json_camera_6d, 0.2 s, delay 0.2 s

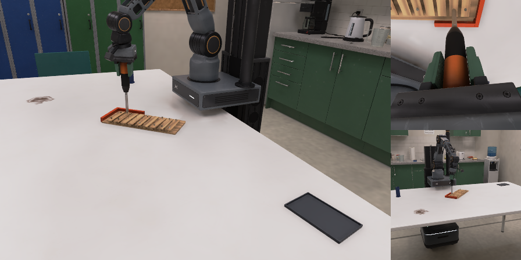R -278 -230 1161, -2 84 54, -100 -6 5, 33. Base. Camera 469, 3 -91 -41
{"arm": {"position": [-0.278, -0.230, 1.161], "rotation": [-0.077, 0.538, -0.839, -0.997, -0.062, 0.051], "gripper": 0.033}, "base": [0.000, 0.000, 0.000]}

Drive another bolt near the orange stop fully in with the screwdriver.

{"arm": {"position": [-0.278, -0.229, 1.161], "rotation": [-0.077, 0.538, -0.839, -0.997, -0.062, 0.051], "gripper": 0.000}, "base": [0.000, 0.000, 0.000]}
